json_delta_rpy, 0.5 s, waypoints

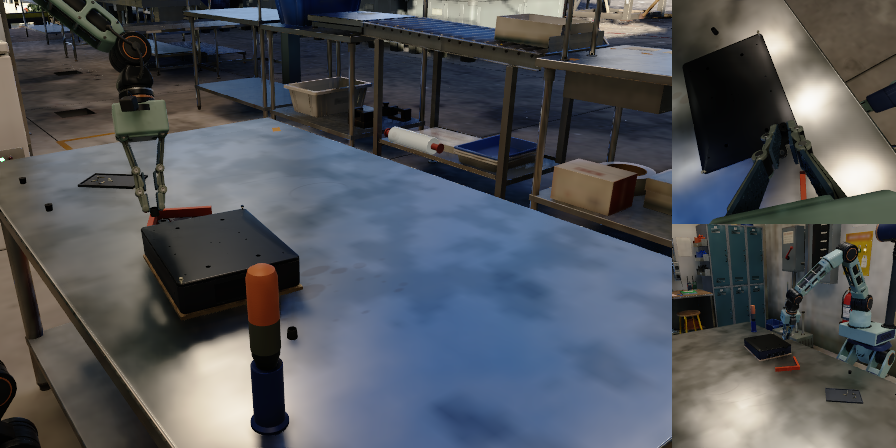R 469 -192 118, -12 -41 -91, -97 25 1, 14. Base. Camera 83 -1298 532, 55 74 -38, 80 -59 -1

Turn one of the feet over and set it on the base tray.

{"arm": {"position": {"x": -0.9, "y": 0.2, "z": -3.9}, "grip": 0.06}}
